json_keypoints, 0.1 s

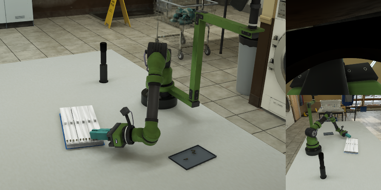R 428 232 811, 65 -74 -18, 75 66 -2, 6. Camera 950 1445 1538, -47 -79 -40, -87 50 3
{"arm": {"points": [350.9, 320.6, 832.4, 418.6, 223.0, 810.8, 438.3, 240.3, 810.3]}}

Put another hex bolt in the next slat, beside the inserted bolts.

{"arm": {"points": [350.9, 320.6, 831.0, 420.9, 225.0, 809.1, 436.0, 238.3, 808.8]}}
